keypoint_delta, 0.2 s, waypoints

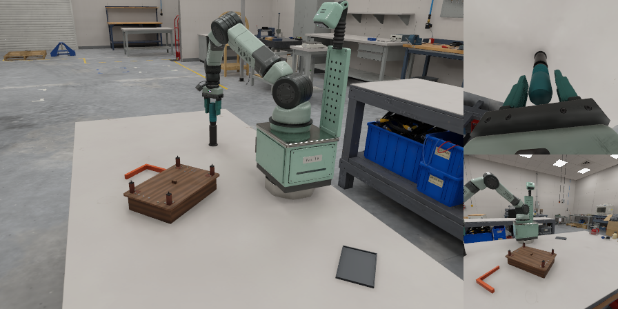R -91 482 1765, -1 100 0, -83 -1 56, 54. Camera 659, 0 37 93, 100 -1 0

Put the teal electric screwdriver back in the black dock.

R501478500500500499500500499
